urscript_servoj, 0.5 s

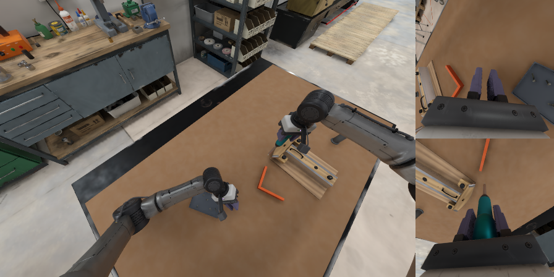R joints 80 57 -81 105 84 -91 48, 514 -311 288, 2 0 -100, 0 100 0, 34. L joints 30 11 -66 102 71 -78 63, 281 -113 96, -45 -55 -70, -2 80 -61, 14. Torso joints 392. Base. Head 0 60. Camera 227 0 764, 50 0 -87, 0 -100 0
servoj([1.3903, 0.9902, -1.4095, 1.8305, 1.4660, -1.5959, 0.8337]) # right
rq_move(163) # right
servoj([0.5192, 0.2003, -1.1600, 1.7828, 1.2387, -1.3692, 1.0921]) # left
rq_move(216) # left
set_torso([0.392])
set_base([0.000, 0.000, 0.0000])
set_head([0.0013, 1.0458])

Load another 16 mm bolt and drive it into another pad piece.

servoj([1.4306, 1.0354, -1.4469, 1.5577, 1.4920, -1.5593, 0.5214]) # right
rq_move(255) # right
servoj([0.6772, 0.1886, -1.3982, 1.8632, 1.0418, -1.5139, 0.8711]) # left
set_torso([0.391])
set_base([0.000, 0.000, -0.0002])
